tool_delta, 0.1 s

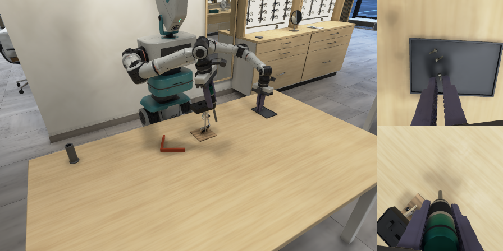R 94 503 1008, 21 97 11, -44 20 -88, 34. L 447 766 1416, -4 100 -4, 66 0 -75, 10. Base. Camera 784, -2 53 85, 100 3 0

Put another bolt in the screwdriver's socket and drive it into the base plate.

R500500499500500500490 L499500505 B500500500
